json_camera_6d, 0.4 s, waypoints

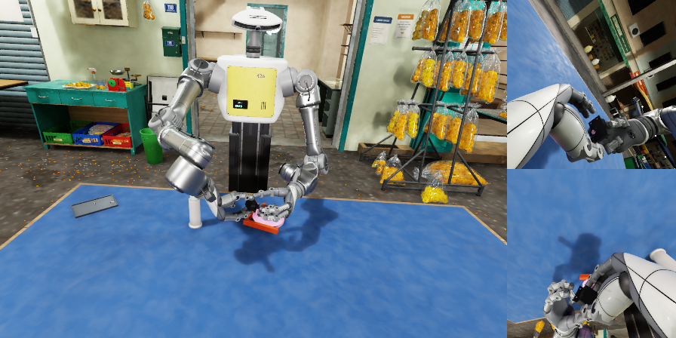R -17 109 846, 88 -4 48, -24 83 50, 29, tips 15 27 134, 25 72 136, 7 72 136, -11 46 62. L 20 106 861, -96 4 -28, -24 -60 77, 59, tips 12 -13 134, 26 -89 136, 7 -88 136, -11 -43 71. Base. Camera 628, 5 -90 -43
{"right": {"position": [-0.017, 0.109, 0.846], "rotation": [0.416, 0.557, -0.718, -0.242, 0.830, 0.503], "gripper": 0.029, "thumb": [0.015, 0.027, 0.134], "index": [0.025, 0.072, 0.136], "middle": [0.007, 0.072, 0.136], "ring": [-0.011, 0.046, 0.062]}, "left": {"position": [0.020, 0.106, 0.861], "rotation": [0.135, -0.802, -0.581, -0.245, -0.596, 0.765], "gripper": 0.059, "thumb": [0.012, -0.013, 0.134], "index": [0.026, -0.089, 0.136], "middle": [0.007, -0.088, 0.136], "ring": [-0.011, -0.043, 0.071]}, "base": [0.000, 0.000, 0.000]}

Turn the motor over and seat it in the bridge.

{"right": {"position": [-0.016, 0.109, 0.846], "rotation": [0.416, 0.558, -0.718, -0.242, 0.829, 0.503], "gripper": 0.014, "thumb": [0.016, 0.035, 0.132], "index": [0.025, 0.068, 0.135], "middle": [0.007, 0.069, 0.134], "ring": [-0.011, 0.045, 0.062]}, "left": {"position": [0.032, 0.105, 0.864], "rotation": [0.135, -0.803, -0.581, -0.244, -0.595, 0.766], "gripper": 0.060, "thumb": [0.013, -0.013, 0.134], "index": [0.026, -0.089, 0.136], "middle": [0.007, -0.089, 0.136], "ring": [-0.011, -0.043, 0.071]}, "base": [0.000, 0.000, 0.000]}
